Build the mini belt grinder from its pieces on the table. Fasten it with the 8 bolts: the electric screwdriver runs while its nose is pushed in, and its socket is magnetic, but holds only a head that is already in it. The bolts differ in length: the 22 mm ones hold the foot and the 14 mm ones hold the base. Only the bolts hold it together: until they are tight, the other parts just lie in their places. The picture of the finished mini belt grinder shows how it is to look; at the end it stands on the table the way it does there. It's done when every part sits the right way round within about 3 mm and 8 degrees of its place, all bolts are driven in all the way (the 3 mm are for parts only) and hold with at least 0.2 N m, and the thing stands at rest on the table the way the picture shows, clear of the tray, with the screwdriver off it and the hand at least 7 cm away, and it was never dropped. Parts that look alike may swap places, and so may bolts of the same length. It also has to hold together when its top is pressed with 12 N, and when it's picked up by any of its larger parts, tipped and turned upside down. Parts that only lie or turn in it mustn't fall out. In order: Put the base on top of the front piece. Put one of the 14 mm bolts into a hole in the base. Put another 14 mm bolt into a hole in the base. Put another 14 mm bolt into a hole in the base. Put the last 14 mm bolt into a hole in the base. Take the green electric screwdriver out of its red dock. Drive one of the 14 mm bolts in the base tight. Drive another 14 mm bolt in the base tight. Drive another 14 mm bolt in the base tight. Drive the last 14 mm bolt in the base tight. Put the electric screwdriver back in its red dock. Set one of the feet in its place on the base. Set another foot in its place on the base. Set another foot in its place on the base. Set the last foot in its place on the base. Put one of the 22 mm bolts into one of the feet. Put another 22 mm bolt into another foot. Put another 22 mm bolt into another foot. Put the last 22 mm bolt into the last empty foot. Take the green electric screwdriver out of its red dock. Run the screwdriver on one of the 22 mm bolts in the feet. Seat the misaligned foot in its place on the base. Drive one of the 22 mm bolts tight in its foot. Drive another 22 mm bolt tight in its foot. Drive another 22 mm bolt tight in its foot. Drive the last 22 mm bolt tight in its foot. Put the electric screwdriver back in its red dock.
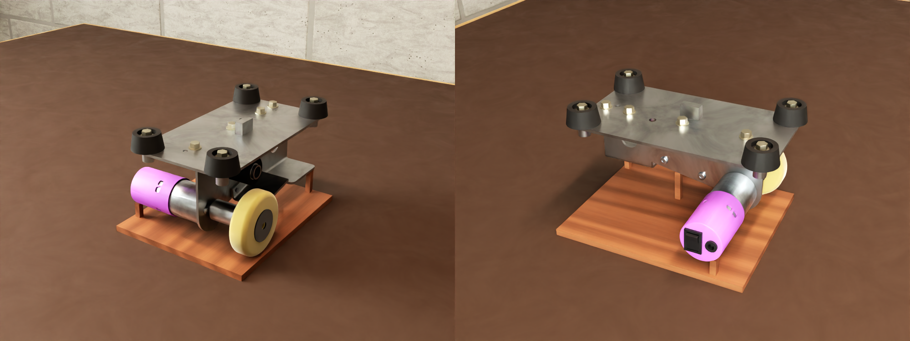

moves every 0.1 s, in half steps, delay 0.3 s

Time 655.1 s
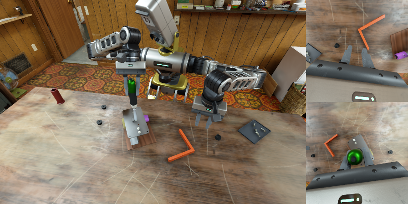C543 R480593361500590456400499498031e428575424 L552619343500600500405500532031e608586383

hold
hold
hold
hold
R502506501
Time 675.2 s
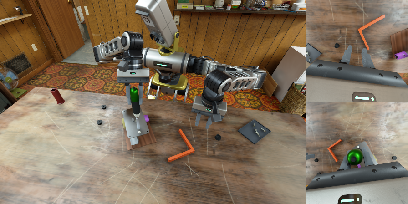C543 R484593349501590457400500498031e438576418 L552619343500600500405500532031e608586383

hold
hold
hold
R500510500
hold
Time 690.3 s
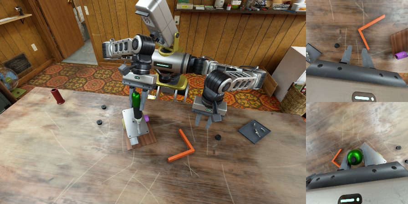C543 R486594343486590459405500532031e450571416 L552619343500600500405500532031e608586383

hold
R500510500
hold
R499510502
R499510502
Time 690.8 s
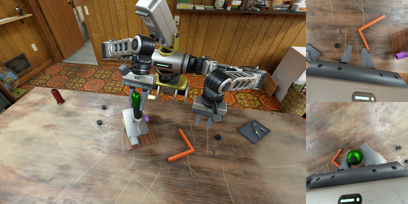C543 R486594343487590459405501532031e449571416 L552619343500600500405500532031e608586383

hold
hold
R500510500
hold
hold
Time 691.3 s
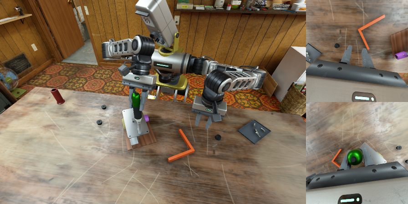C543 R486594343487590459405501532031e449571416 L552619343500600500405500532031e608586383

R499510502
hold
hold
hold
hold
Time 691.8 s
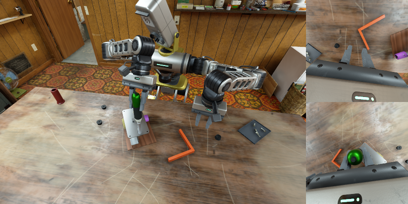C543 R486595343487590459405501532031e449572416 L552619343500600500405500532031e608586383

hold
hold
R500510500
hold
hold
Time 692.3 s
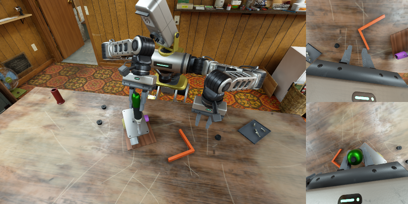C543 R486595343487590459405501532031e449572416 L552619343500600500405500532031e608586383

R499512502
hold
hold
hold
hold
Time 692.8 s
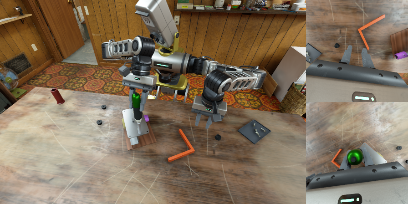C543 R486595343486590459405500532031e449572416 L552619343500600500405500532031e608586383

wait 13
R500508500
R500504500
R500494500
R500486500
R499478502
R495464506502502501500
R484466512500506500500
R468476515500510500500
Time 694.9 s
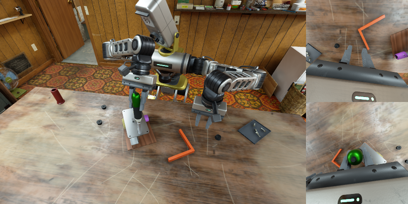C543 R486594343486591460405500532031e450571416 L552619343500600500405500532031e608586383

R445486526500516500500
R425492540500520500500
R412496548500524500500e420492536
R405498550500526500500e424484547
R406498553500526500500e428484554
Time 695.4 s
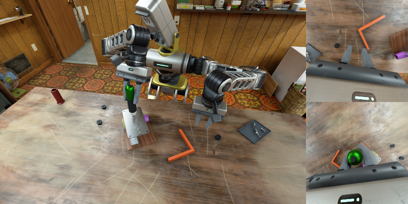C543 R479587346483591462408499539031e448568419 L552619343500600500405500532031e608586383

R406498553500528500500e437482559
R408496550500526500500
R411494547500524500500e451490553
R411498547500526500500e457486558
R410498551500526500500
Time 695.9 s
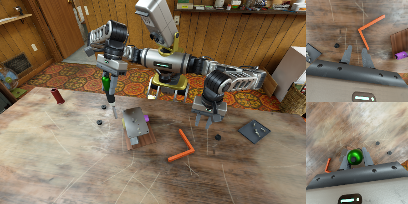C543 R454587360475590466420500560031e427565432 L552619343500600500405500532031e608586383

R408498553501526498500e460500555
R408500553503526500500e467496559
R408500553502528501500
R407498551499528502500e471506551
R408498547500526500500e476502551
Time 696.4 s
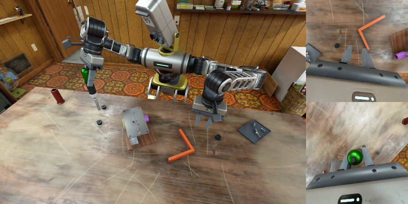C543 R430587373468591473436500577031e415563447 L552619343500600500405500532031e608586383

R414498547500524500500
R414496547500524500500
R411496547500526500500e481512537
R410496548502526501500
R410498551502526501500
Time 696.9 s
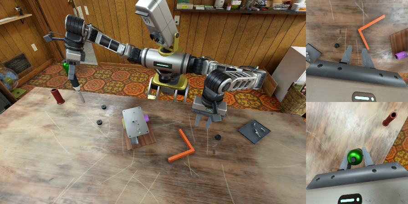C543 R407587385463591481455500589031e407564461 L552619343500600500405500532031e608586383

R408498553500528500500
R410496551499528502500
R411496552499526502500
R413498554500526500500 L500500500
R414500552500526500500
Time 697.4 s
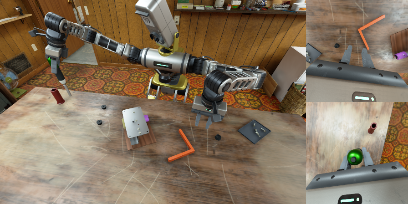C543 R380587400459591492480500598031e402569469 L552619343500600500405500532031e608586383

R417500546502524501500e500500506
R423500542502522501500
R434500538499520502500
R453504526499514502500
R471504515502508501500
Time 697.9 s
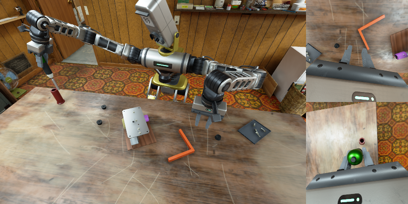C543 R357587414459591502504500600031e400572473 L552619343500600500405500532031e608586383

R489500504502504501500
hold
hold
hold
hold
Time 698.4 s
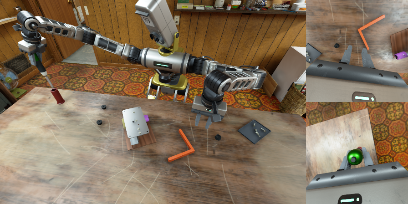C543 R345588420459591507516499599031e400572472 L552619343500600500405500532031e608586383

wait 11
R500502500
R500508500
R499518502
R497530500498500499500
R500542500
R500550500
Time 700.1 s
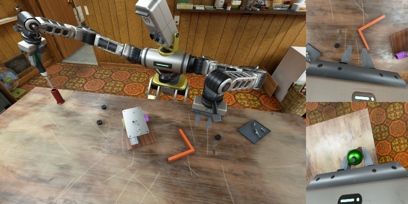C543 R346589420459591507515500599031e400572472 L552619343500600500405500532031e608586383

R500554500
R501558498
R500550500
R499536502
R502526501
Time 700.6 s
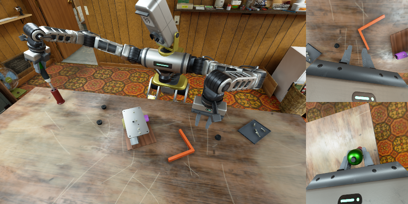C543 R345601420459591506515500599031e397579477 L552619343500600500405500532031e608586383

R503522500
R500520500
R500518500
R502514501
R503510500
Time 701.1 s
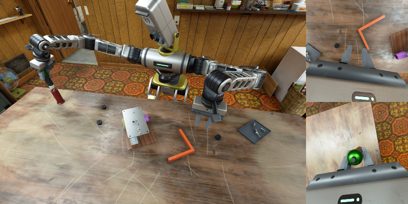C543 R345612420459591506515500599031e395584480 L552619343500600500405500532031e608586383

R500508500
R500508500
R500508500
hold
R499502502
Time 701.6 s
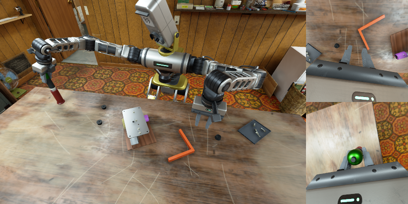C543 R345616420459591506515500599031e394586480 L552619343500600500405500532031e608586383

hold
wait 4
R499504502502500501525
hold
R499502502
hold
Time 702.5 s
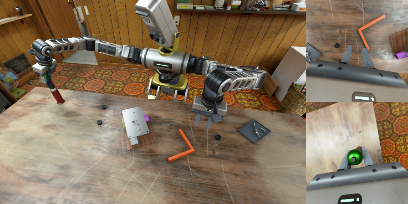C543 R345617420459591506515501599031e394586481 L552619343500600500405500532031e608586383

hold
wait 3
R503496500
R507486498
R514470499
R521450497e508474494
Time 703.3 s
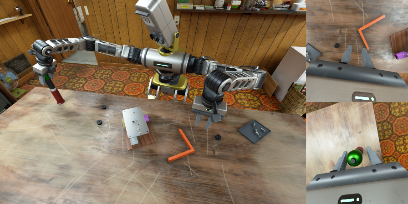C543 R345617420459591506515500599056e394586481 L552619343500600500405500532031e608586383

R528436495
R534430495
R528438495
R520456496
R511476496
